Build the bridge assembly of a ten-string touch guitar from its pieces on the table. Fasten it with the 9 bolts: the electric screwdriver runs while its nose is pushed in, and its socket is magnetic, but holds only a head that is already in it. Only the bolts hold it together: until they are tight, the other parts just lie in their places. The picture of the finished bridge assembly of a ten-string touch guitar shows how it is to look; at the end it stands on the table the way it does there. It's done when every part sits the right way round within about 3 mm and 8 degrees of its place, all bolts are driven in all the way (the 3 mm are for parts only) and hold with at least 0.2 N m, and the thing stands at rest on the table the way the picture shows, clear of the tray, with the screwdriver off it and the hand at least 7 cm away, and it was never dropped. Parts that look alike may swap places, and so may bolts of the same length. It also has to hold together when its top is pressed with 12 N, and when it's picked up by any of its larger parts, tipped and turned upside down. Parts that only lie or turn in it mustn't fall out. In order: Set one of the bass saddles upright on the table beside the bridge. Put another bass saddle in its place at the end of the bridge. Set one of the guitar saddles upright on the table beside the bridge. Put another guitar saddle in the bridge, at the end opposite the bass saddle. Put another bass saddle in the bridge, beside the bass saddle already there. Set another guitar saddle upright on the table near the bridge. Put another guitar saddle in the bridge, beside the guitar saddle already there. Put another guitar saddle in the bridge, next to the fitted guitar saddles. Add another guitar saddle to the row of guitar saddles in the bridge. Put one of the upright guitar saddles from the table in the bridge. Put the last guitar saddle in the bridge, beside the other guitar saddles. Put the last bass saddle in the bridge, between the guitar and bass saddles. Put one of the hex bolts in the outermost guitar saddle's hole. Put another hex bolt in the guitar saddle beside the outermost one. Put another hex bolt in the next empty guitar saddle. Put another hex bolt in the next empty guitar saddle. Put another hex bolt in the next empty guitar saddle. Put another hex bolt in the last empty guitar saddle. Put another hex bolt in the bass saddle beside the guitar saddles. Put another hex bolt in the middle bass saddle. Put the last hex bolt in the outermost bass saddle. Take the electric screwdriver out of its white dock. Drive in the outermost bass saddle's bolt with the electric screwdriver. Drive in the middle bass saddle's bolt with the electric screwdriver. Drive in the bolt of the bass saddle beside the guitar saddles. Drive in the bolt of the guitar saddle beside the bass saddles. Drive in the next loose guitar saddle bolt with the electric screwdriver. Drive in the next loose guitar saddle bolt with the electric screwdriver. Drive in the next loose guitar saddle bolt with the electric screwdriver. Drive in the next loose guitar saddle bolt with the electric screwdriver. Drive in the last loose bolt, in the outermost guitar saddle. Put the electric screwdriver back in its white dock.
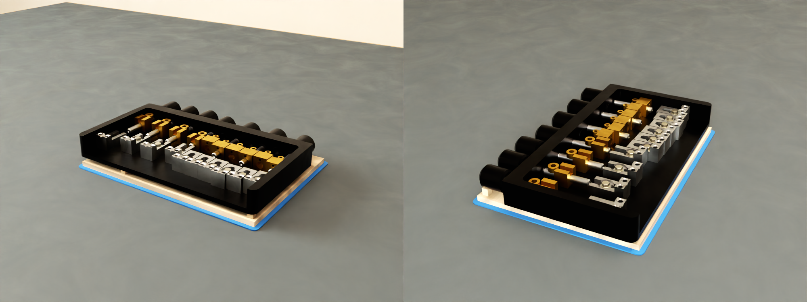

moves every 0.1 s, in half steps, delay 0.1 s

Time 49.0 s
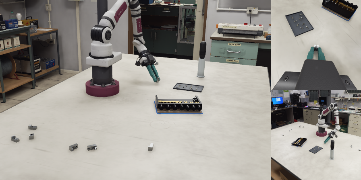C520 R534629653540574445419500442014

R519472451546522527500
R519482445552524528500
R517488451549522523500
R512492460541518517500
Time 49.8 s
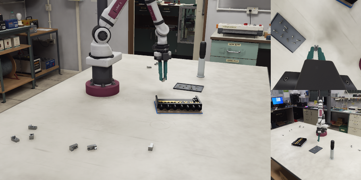C520 R539624634505600495406503467014

R503504470533514510500
R502504465537514509500
R503504455543516511500
R504506447551520511500
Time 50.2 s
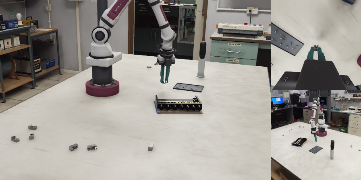C520 R540624627498598522402502478014

R504510445556522509500
R504514445555522506500
R501522454546518506500
R500530466537512503500
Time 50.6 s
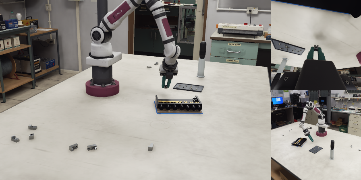C520 R541627615498580559400501495014

R498532479523508501500
R498526491510504501500
R499518498
hold
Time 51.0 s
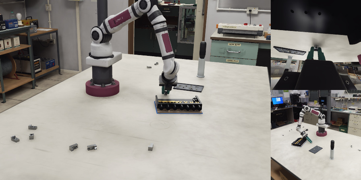C520 R540633611500570571400500500014

R500502500
hold
hold
hold
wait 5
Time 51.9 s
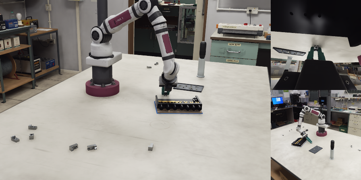C520 R540633611500571571400500500014

R500500500500500500514
hold
hold
hold
hold
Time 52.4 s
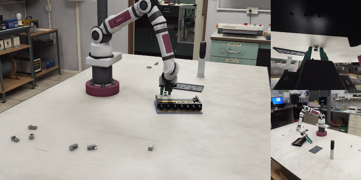C520 R540633611500571571400500500028

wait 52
R499484502
R500466506498498499500
R513452521496484493500
R526444539491470487500
R536450561487458481500
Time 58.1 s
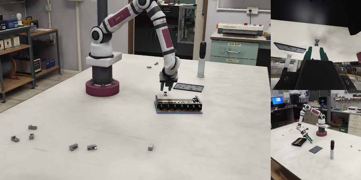C520 R541627613498572569400502495028

R543462580486450477500
R546474589487446475500
R545482593489444476511
R541486594490446476500
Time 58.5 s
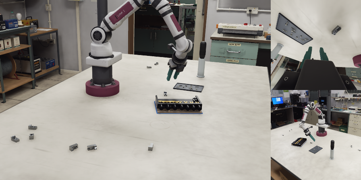C520 R550619629487580558410515460028

R537490593492448479522
R529494597492448479500
R522496601494448479512
R517496601496450480500
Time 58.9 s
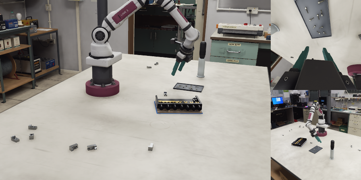C520 R558616649480587544436522427050

R512496600495452482511
R507496600495452482500
R505496602495452482509
R498500602497452482500
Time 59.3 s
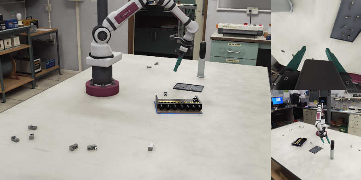C520 R561615671478592531471524408072

R494504603497452482500
R488504603496454484500
R484502602498454485500
R478504602498454485500
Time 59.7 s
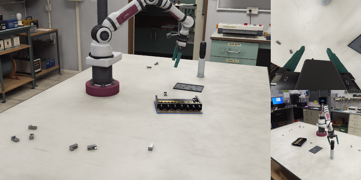C520 R560615693480596520507521403080

R471506602498454485500
R466506598498454487500
R461506595498456487500
R455508593498456487500
